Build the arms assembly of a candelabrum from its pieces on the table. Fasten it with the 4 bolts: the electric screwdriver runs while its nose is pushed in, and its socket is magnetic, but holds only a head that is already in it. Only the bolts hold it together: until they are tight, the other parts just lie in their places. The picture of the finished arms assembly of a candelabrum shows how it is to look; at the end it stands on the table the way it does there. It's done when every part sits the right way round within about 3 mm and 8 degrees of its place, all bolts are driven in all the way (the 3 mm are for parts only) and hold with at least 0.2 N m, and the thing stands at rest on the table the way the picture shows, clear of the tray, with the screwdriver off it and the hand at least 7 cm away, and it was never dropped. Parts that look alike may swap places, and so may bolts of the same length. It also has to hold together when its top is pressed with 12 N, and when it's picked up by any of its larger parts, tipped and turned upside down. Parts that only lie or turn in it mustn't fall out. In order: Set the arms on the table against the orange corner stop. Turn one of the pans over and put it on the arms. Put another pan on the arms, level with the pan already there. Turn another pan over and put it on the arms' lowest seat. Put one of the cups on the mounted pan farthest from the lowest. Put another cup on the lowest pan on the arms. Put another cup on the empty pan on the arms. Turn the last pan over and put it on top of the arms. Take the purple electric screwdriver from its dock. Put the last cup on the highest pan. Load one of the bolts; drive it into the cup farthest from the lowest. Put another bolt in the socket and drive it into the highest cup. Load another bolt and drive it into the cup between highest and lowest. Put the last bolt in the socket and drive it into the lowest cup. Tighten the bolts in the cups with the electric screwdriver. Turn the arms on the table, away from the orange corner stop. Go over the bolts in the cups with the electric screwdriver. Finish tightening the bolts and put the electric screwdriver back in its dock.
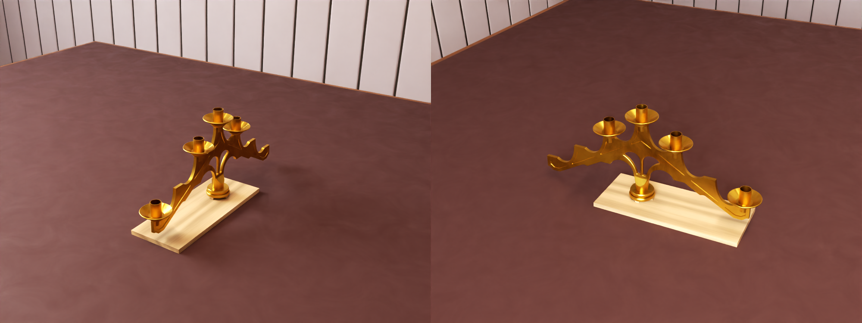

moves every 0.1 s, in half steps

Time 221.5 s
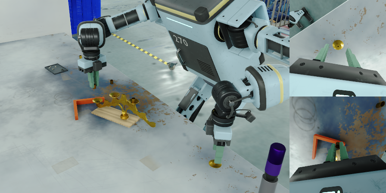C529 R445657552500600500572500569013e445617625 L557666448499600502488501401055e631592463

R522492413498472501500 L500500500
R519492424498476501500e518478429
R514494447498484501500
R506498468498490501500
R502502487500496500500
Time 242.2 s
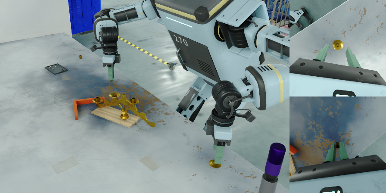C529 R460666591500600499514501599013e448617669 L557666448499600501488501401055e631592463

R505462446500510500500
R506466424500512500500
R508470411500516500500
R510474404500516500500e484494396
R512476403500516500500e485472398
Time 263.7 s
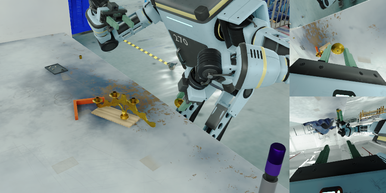C529 R481587545553515417584504554055e452635641 L528637485469583547506551414040e623594459

R505446528471500470500 L446434577535488509500
R503470514483500480500 L445434575537488511500
R499488504 L448436577537488511500e467506490
L449438576537490509500
L448434572537490509500
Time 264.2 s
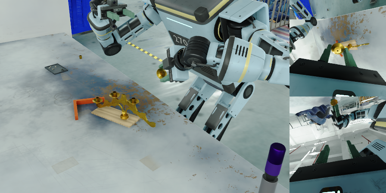C529 R481581548553500416584500553055e456641642 L513618506457559568509578437040e613597456

L448432570537492509500
R500502500 L451430573537492509500
L451430575538492506500
L451432573538494506500
L446432571538494506500
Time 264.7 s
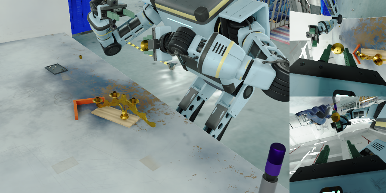C529 R481582548554500416584499554055e456641642 L499599526449530580506595469040e598602453

L444432571538496506500e425514502
L448434570536496507500
L452436565534496506500
L460448551529498505500
L473466534520498504500
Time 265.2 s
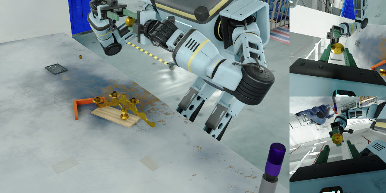C529 R481582548554500416584499554055e456641642 L486583543446502584502600499040e577605455

L485484520511500503500
L494494508
hold
L500500500
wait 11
R503500495
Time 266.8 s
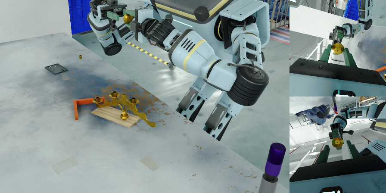C529 R481582548554500416584499554055e456641642 L484581544446499584501600502040e574606456

R505500490
R508500485501500502500
R509500482
R509500484
R506500487
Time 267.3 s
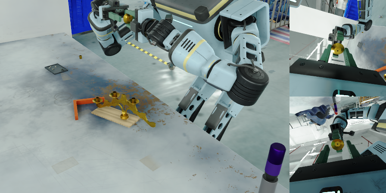C529 R483582544554501416584500554055e456640639 L484581544446499584501600502040e574606456

R504500492
R503500495
hold
R500500500500500500481
hold
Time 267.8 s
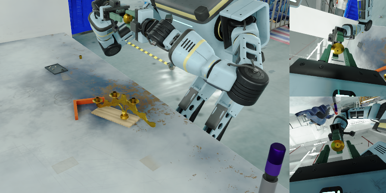C529 R484582543554501416584500554054e456640638 L484581544446499584501600502040e574606456

hold
hold
hold
R500500500500500500494
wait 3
L500500500500500500515
hold
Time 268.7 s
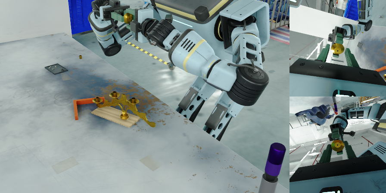C529 R484582543554501416584500554040e456640638 L484581544446499584501600502055e574606456

hold
hold
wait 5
Re486480522 Le497516505
hold
hold
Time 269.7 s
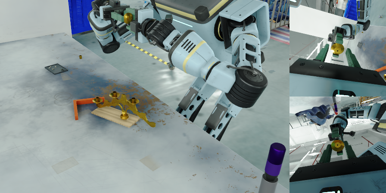C529 R484582543554501416584500554040e454637641 L484581544446499584501600502055e573608456

hold
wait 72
R499500503 L501500497
R496500508 L507500489
R491504511503500503500 L514500478499500498500
R487516511509500509500 L525502462500500494500
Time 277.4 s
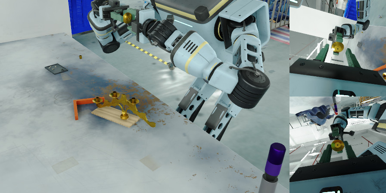C529 R483582544553502416585500553040e454637642 L486581542446499584501600502055e576609456

R486534503518500517500 L537508446500498487507
R491554484528498528500 L545520432500498475500
R494570468539496540500 L549532425499498460500
R492580458544494544500 L549540420498496450500
R491584454545494546500 L551540420498492444500
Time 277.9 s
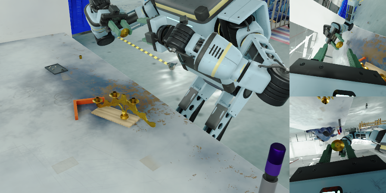C529 R480595540550535421582509556040e447625638 L497587526445512583525597502062e597604454

R492584456547492547500 L554538417497488442500
R494584456549490547500 L553538413497486442500
R492582456548488543500 L553538413497484442500
R488580458550486542500 L551540411496480442500
R487576460549486540500 L551538413494476445500
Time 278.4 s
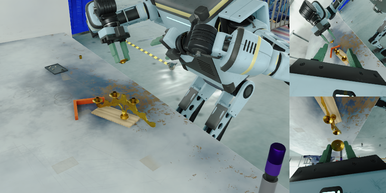C529 R478620526528586457568513572040e446609615 L514598501451545575575566510062e614595456

R489570461549486539500 L554534415494474445500
R490566463547484535500 L558534415494470445500
R491556467541486528500 L559532417491468448500
R492538477528492520500 L557528418490466451500
R496522487516494511500 L556524416490464451500
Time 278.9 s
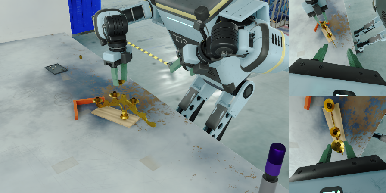C529 R476636517504600495556502582040e457599592 L528606480460568561592527530062e624591459

L556522416489462453500
R499502498501500502500 L558520413487458456500
L559520411484456459500
L559520411483454461500
L557518411481454462500
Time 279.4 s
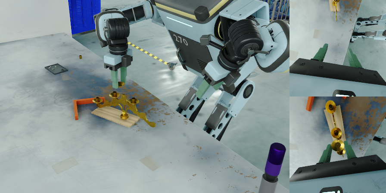C529 R475637516499600500555501583040e458599590 L546613454475589538574493566062e628589462

L555514412480452465500
L552512411479450469500
L556512408478450472500
L557510405476450472500
L558508407475454477500
